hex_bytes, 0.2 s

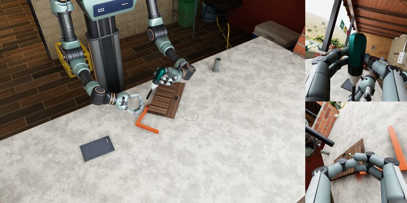R -50 867 843, 91 40 11, -24 71 -67, 0, tips 0 -5 129, 12 3 130, -12 3 130. L 32 687 859, -66 -38 -65, -62 -22 76, 27, tips 0 23 145, 12 -21 147, -12 -22 146. Base. Camera 964, 0 70 71, 100 0 0

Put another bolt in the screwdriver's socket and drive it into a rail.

7F77FF80A70D91E801FFA800800800800800800800800800786813805800800800E78800800800800800800800800800800800800
